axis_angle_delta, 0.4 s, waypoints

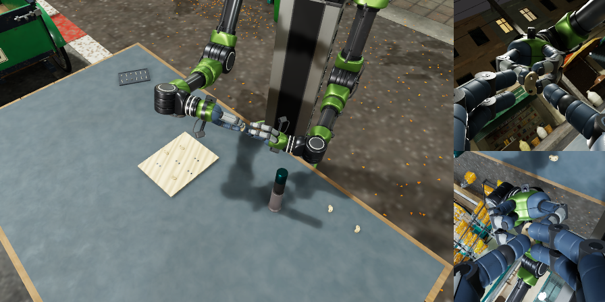R 561 -17 264, -43 70 -58, -32 -71 -63, 0, tips 0 -8 144, 12 8 146, -12 8 146. L 543 15 241, 44 -70 57, -27 -71 -66, 25, tips 0 22 146, 12 -20 147, -12 -20 146. Base. Camera 1196 257 992, -56 -28 -78, -44 90 0

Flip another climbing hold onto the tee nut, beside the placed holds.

right position: 0.4 -1.0 0.2; rotation: -0.10 -0.99 -0.11 12.4; thumb: 0.0 0.6 -0.2; index: 0.0 -0.5 -0.2; middle: 0.0 -0.5 -0.2
left position: -0.2 2.2 -0.3; rotation: -0.38 0.81 0.44 4.4; gripper: 2.6; thumb: 0.0 0.1 0.0; index: 0.0 0.0 0.0; middle: 0.0 0.0 0.0
